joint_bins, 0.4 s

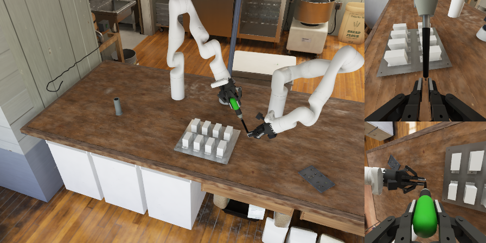R joints 37 22 -12 94 -18 40 -37, 393 130 270, 8 48 -87, 0 -87 -48, 34. L joints -51 55 -49 111 -9 48 118, 415 245 113, -13 -74 -66, -98 17 0, 11. Camera 1689 368 1190, -72 -30 -62, -36 93 -3

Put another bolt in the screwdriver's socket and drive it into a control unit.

115 120 126 129 130 142 148 73 120 131 133 112 135 148 132 33
